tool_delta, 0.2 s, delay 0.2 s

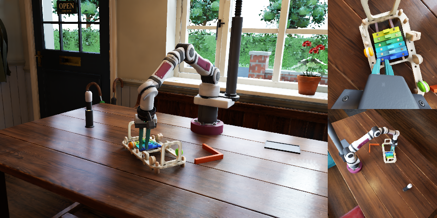R -67 423 1068, -7 96 27, 98 2 19, 12. Camera 471, 1 24 97, 100 -3 0

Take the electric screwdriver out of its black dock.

R509498478500499498500
